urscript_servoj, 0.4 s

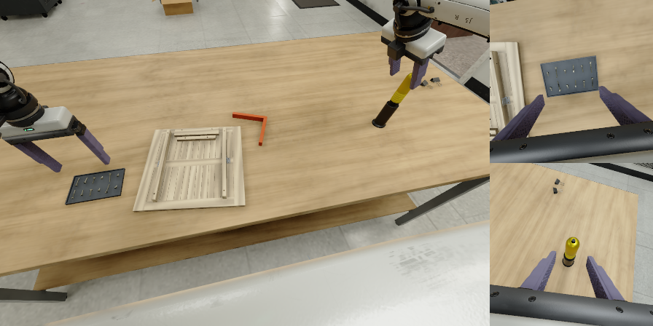R joints 97 53 -101 65 -119 89 -87, 575 -583 201, 10 -57 -82, -99 -17 0, 64. L joints 72 48 -72 74 -103 91 -157, 545 357 86, 0 0 -100, 1 100 0, 115. Torso joints 340. Base. Head -12 55. Camera 141 -15 538, 56 -12 -82, -21 -98 0
servoj([1.7004, 0.9223, -1.7708, 1.1316, -2.0703, 1.5452, -1.5181]) # right
rq_move(128) # right
servoj([1.2607, 0.8375, -1.2504, 1.2844, -1.7928, 1.5927, -2.7405]) # left
rq_move(25) # left
set_torso([0.340])
set_base([0.000, 0.000, 0.0000])
set_head([-0.2095, 0.9588])

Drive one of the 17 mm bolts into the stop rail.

servoj([1.6838, 0.9188, -1.7725, 1.1096, -2.0722, 1.5218, -1.5242]) # right
servoj([1.2142, 0.9159, -1.2444, 1.3552, -1.7906, 1.5521, -2.6960]) # left
rq_move(105) # left
